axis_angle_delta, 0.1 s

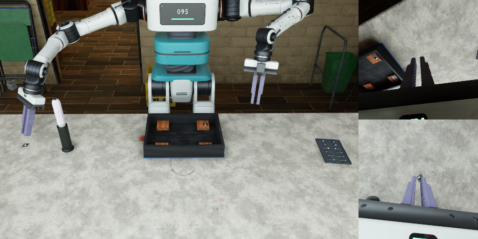R 547 -631 66, 28 -28 -92, -68 -73 1, 14. L 456 296 149, 27 -8 -96, 26 96 0, 12. Base. Camera 1538 -31 781, -83 1 -56, 1 100 0

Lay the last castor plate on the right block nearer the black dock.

right position: 0.7 -1.7 -1.5; rotation: -0.17 -0.51 -0.85 3.0
left position: -0.2 0.3 0.0; rotation: 0.52 0.79 0.31 0.3
base: 0.0 0.0 0.0
